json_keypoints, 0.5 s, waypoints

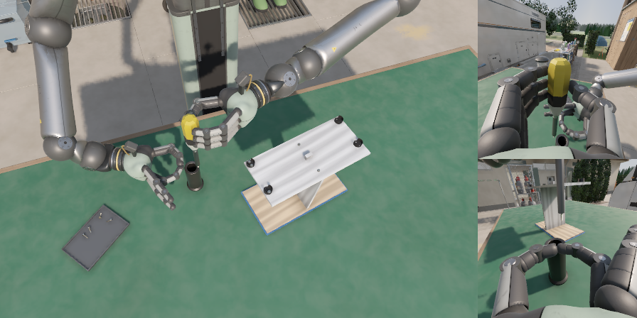R 438 -221 868, 42 91 -4, 91 -42 1, 0, tips 0 -9 129, 23 103 129, 0 6 131, -23 102 129. L 465 -179 1057, 29 -96 1, -96 -29 -1, 27, tips 0 24 144, 23 -21 146, 0 -20 146, -23 -20 147. Base. Camera 863 -233 1634, -46 18 -87, 33 94 2
{"right": {"points": [387.2, -329.5, 873.2, 428.9, -216.7, 868.1, 447.0, -225.1, 868.3], "thumb": [0.0, -8.6, 129.0], "index": [23.0, 102.7, 129.2], "middle": [0.0, 6.2, 131.0], "ring": [-23.0, 102.4, 128.9]}, "left": {"points": [429.6, -64.3, 1055.4, 442.5, -185.8, 1056.4, 487.2, -172.1, 1056.8], "thumb": [0.0, 24.1, 144.4], "index": [23.0, -20.6, 146.2], "middle": [0.0, -20.3, 146.4], "ring": [-23.0, -19.9, 146.9]}, "base": [0.0, 0.0, 0.000]}

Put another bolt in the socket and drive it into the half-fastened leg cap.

{"right": {"points": [472.3, -273.4, 974.9, 490.3, -163.7, 928.7, 509.8, -167.9, 930.6], "thumb": [0.0, -4.4, 126.3], "index": [23.0, 94.1, 136.1], "middle": [0.0, -3.0, 126.0], "ring": [-23.0, 94.9, 135.4]}, "left": {"points": [504.5, 6.5, 1106.2, 522.1, -113.3, 1106.9, 553.0, -104.4, 1107.4], "thumb": [0.0, 0.0, 135.3], "index": [23.0, -7.5, 142.1], "middle": [0.0, -7.9, 142.0], "ring": [-23.0, -5.0, 141.7]}}
